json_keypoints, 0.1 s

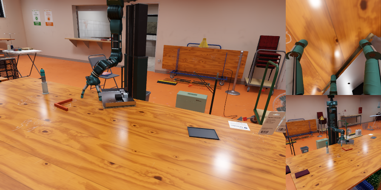R 334 133 21, 1 0 -100, -94 33 -1, 148, tips 0 -84 153, 73 42 153, -73 42 152. Base. Camera 782 1357 494, -56 -76 -34, -81 58 5
{"arm": {"points": [332.7, 132.9, 141.4, 413.2, 105.0, 22.3, 255.0, 160.7, 20.4], "thumb": [0.0, -84.2, 152.7], "index": [73.3, 42.3, 152.7], "middle": [-72.7, 42.0, 152.4]}, "base": [0.0, 0.0, 0.000]}

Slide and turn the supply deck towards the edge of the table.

{"arm": {"points": [320.1, 129.6, 140.3, 397.8, 96.6, 20.6, 243.2, 161.9, 20.0], "thumb": [0.0, -84.1, 152.7], "index": [81.5, 47.0, 148.2], "middle": [-72.9, 42.2, 152.2]}}
